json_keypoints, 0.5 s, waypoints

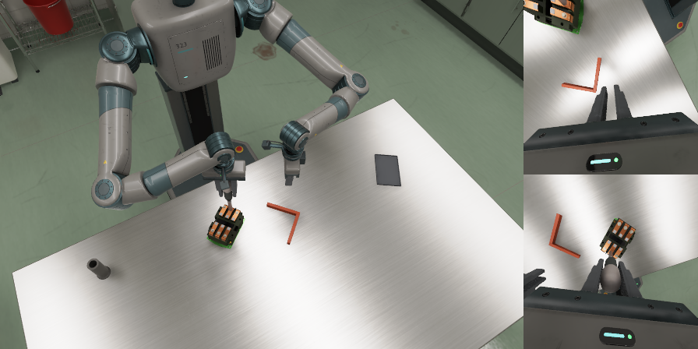R 515 -107 203, 0 1 -100, -50 -87 0, 34. L 545 117 151, 0 0 -100, -88 48 0, 17. Base. Camera 1089 -296 1293, -46 25 -85, 48 88 0
{"right": {"points": [515.0, -107.7, 323.3, 528.6, -83.7, 203.4, 501.6, -130.5, 203.1]}, "left": {"points": [545.0, 117.1, 270.9, 529.2, 125.4, 150.8, 561.4, 107.9, 150.9]}, "base": [0.0, 0.0, 0.000]}

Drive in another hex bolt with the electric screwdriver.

{"right": {"points": [514.9, -107.6, 319.1, 526.2, -87.9, 199.2, 504.2, -126.0, 199.0]}, "left": {"points": [544.8, 117.0, 271.3, 529.0, 125.4, 151.3, 561.2, 107.9, 151.4]}}
